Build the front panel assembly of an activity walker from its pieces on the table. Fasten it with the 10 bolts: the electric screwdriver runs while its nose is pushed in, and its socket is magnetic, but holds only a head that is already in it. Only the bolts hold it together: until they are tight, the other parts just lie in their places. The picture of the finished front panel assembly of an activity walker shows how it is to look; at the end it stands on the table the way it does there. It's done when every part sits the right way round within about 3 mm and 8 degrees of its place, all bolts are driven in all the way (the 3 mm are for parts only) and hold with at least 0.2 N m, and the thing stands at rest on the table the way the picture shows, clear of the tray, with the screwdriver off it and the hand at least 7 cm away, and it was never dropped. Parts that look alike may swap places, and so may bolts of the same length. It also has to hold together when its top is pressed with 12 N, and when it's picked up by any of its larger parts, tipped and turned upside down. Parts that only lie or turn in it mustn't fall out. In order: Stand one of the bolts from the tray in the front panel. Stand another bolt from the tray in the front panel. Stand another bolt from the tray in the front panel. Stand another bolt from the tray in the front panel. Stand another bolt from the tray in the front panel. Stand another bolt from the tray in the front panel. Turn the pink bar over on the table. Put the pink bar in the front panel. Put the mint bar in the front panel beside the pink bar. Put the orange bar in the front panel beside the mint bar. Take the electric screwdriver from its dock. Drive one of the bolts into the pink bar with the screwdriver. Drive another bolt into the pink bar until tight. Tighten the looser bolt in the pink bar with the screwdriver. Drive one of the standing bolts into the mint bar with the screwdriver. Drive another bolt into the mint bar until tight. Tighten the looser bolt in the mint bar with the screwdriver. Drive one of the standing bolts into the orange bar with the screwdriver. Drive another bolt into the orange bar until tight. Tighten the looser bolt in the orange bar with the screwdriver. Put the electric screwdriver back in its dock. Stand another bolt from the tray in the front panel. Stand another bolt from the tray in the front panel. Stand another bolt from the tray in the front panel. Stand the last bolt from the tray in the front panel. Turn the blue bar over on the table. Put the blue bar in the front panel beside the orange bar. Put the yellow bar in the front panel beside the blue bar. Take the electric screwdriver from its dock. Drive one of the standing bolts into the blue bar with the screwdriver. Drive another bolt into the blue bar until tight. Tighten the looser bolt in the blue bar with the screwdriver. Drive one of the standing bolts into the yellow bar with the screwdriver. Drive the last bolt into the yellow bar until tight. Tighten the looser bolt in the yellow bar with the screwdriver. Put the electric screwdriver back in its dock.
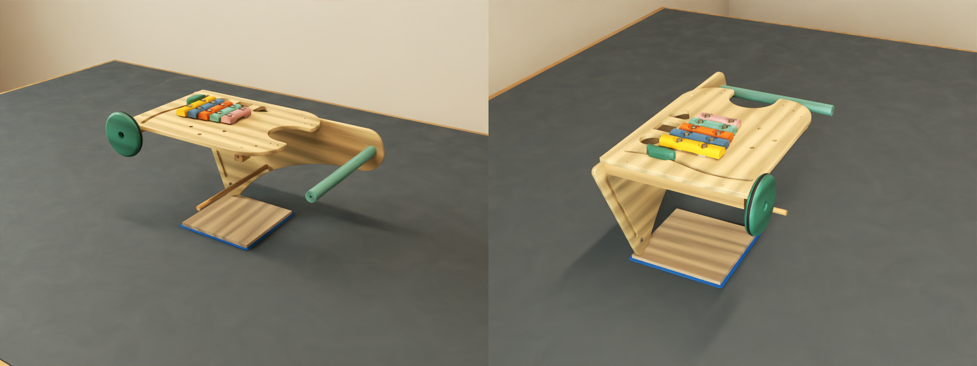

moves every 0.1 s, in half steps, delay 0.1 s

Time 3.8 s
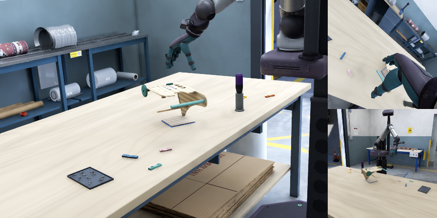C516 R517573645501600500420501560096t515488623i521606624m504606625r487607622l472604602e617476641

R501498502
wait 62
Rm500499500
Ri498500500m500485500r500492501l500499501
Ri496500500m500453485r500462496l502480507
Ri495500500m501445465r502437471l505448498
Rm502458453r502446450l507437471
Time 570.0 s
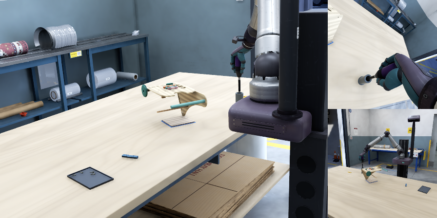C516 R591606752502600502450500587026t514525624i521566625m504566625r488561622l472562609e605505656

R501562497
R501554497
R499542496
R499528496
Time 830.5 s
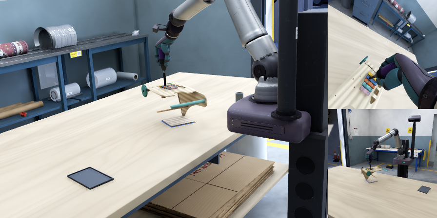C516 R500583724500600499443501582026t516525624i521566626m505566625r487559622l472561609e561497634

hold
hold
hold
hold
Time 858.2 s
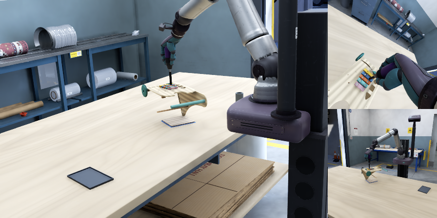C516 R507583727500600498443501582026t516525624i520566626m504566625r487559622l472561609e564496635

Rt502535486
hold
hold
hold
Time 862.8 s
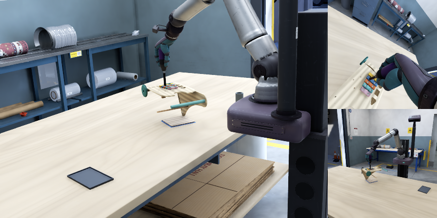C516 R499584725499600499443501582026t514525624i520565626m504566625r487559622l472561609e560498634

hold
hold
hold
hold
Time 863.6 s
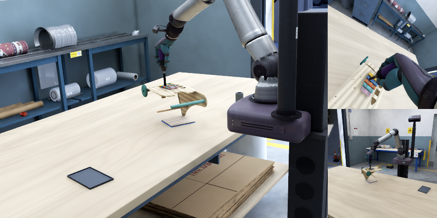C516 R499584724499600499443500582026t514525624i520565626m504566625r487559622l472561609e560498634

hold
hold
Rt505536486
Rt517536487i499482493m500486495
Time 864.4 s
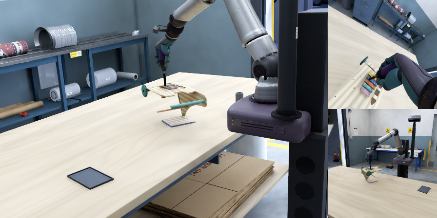C516 R500584725499600499442500582026t517525624i521565625m504565625r487559622l472561609e561498635

R501508497
Rt502536486
hold
Rt502536486
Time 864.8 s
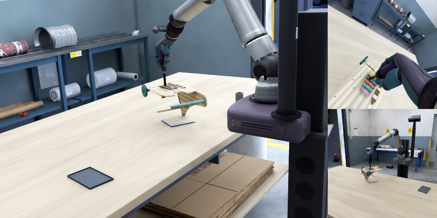C516 R500584725499600499443500582026t518525624i520566626m504565625r487559622l472561609e560498635

hold
hold
Rt502536486
R502500496
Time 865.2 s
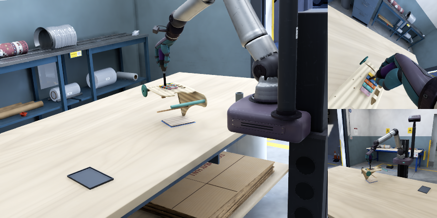C516 R500584725499600499443500582026t517525624i520566625m504565625r487559622l472561609e560498634

R502494496
R501492497
R501494497500498500500t502535486
R502494499500494500500
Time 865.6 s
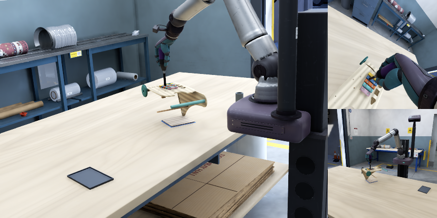C516 R500584725499600499443501582026t517525624i520566626m504565625r487559622l472561609e561497634

R502492499500488500500
R503492498500486500500
R503492498499488503500
R502492499499504503500t502535486m501489495
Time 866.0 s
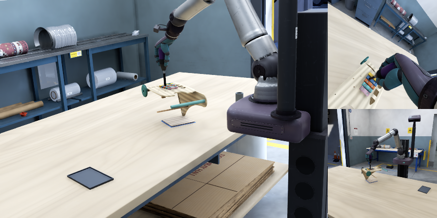C516 R499583724500600499438501578026t516525624i520566626m504565625r487559622l472561609e563497636

R502492499501520502500
hold
R501494497500508500500
R503498501500498500500
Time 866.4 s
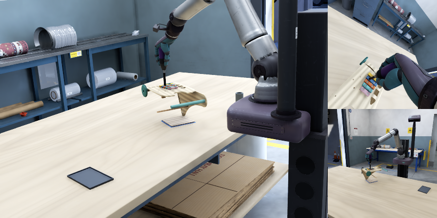C516 R499583724499600499443500582026t516525624i520566626m504566625r487559622l472561609e561497634

hold
hold
Rt502535486
hold
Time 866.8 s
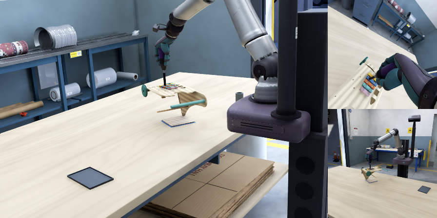C516 R499583725499600499442500582026t516525624i520566626m504566625r487559622l472561609e561497634

hold
hold
hold
hold
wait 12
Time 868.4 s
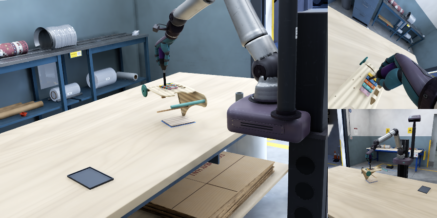C516 R499583725499600499442500582026t515525624i520566626m504566625r487559622l472561609e561497634

Rt502535486
hold
hold
hold
hold
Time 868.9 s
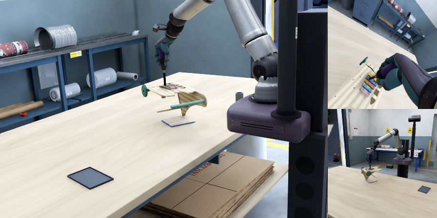C516 R499583725499600499442500582026t514525624i520566626m504566625r487559622l472561609e561497634

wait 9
Rt503535487
hold
R502494499
R499482506
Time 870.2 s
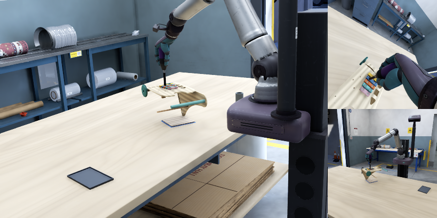C516 R499583725499600499442500582026t514525624i520565626m504566625r487559622l472561609e561497634

R494470513t504535486
R490472533
R486482548
R485492550
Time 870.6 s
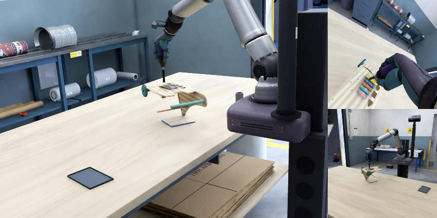C516 R498579729499600499442500582026t514525624i520565626m504566625r487559622l472561609e560499637

R487498542
R493498529
R497496517
R500496507
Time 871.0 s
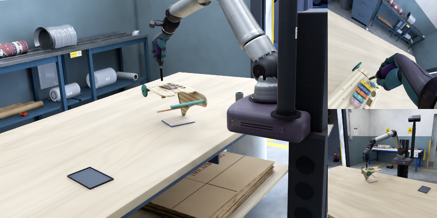C516 R496580735499600499442501582026t514525624i520565626m504566625r487559622l472561609e558502641

Rt505535486
hold
hold
hold
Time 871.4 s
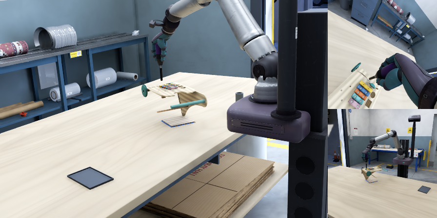C516 R496579736499600499442500582026t514525624i520565626m504566625r487559622l472561609e558503642

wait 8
R502500496
R501506494
R503510493
R501510494
R502510496
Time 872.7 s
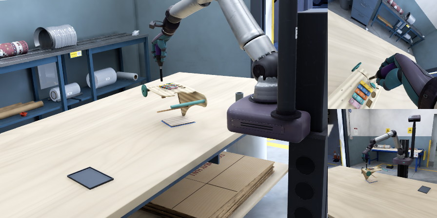C516 R496581735499600499442500582026t515525624i520565626m504566625r487559622l472561609e558503641

R502510499
R502512499
R502512499
R503510498
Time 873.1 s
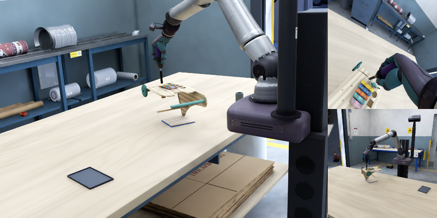C516 R496583735499600499442500582026t515525624i520565626m504566625r487559622l472561609e557503642

R503510498
R504508499
R503508501
R503510501
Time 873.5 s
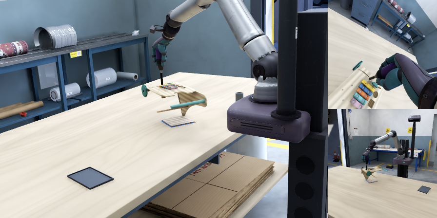C516 R496585735499600499442500582026t515525624i521565626m504566625r487559622l472561609e557503642

R502512499m501489496
R502512499
hold
hold
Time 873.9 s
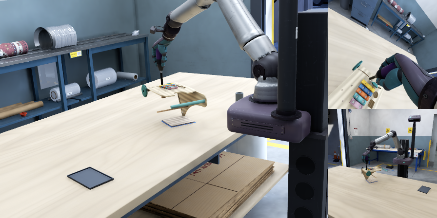C516 R496586735499600499442500582026t515525624i521565626m504566625r487559622l472561609e557504643

hold
hold
R502504496498500501500
R501500494
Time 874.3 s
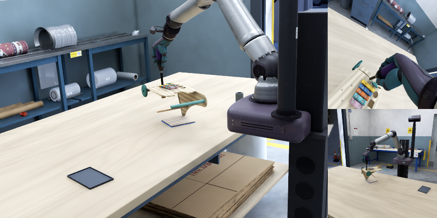C516 R496586735499600499442500582026t515525624i521565626m504566625r487559622l472561609e557504643

hold
hold
R501502497i499478491
hold
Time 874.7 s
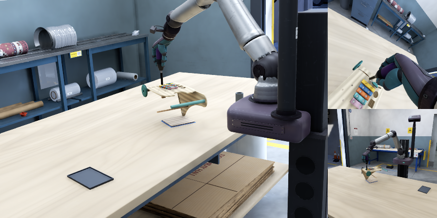C516 R496585735499600499442500582026t515525624i521565626m504566625r487559622l472561609e557504642

hold
hold
hold
hold
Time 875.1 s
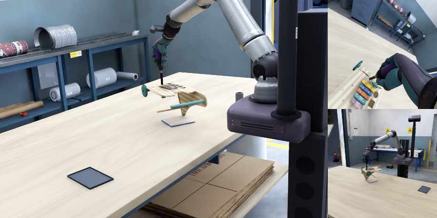C516 R496585735499600499442500582026t515525624i519565625m504566625r487559622l472561609e557504643

hold
hold
R502500499
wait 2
R501500497
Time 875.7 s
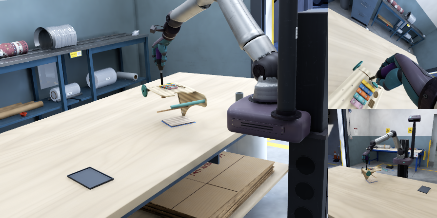C516 R496585735499600499442500582026t515525624i519565625m504566625r487559622l472561609e557504643

hold
hold
hold
hold
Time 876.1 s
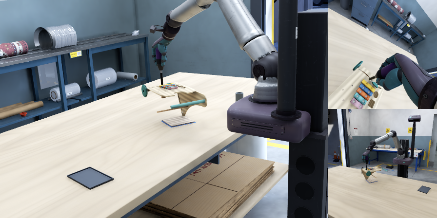C516 R496585735499600499442500582026t515525624i519565625m504566625r487559622l472561609e557503642

hold
hold
hold
hold
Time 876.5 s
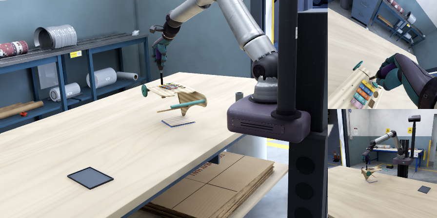C516 R496585735499600499442500582026t515525624i519565625m504566625r487559622l472561609e557503642

hold
hold
R502504499
R501506502
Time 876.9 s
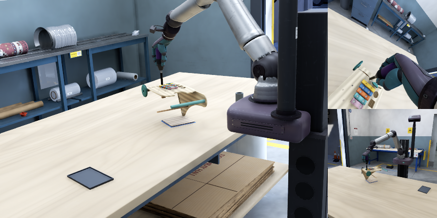C516 R496585735499600499442500582026t515525624i519565625m504566625r487559622l472561609e557503642

R501508502
R501510502
R502510499t504536486
R502512499
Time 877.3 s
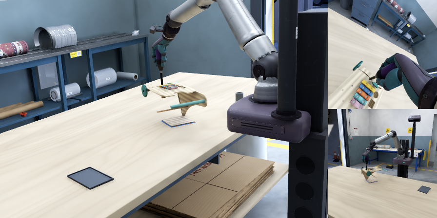C516 R496586735499600499442500582026t515525624i519565625m504566625r487559622l472561609e557504643

hold
hold
hold
Ri501478492
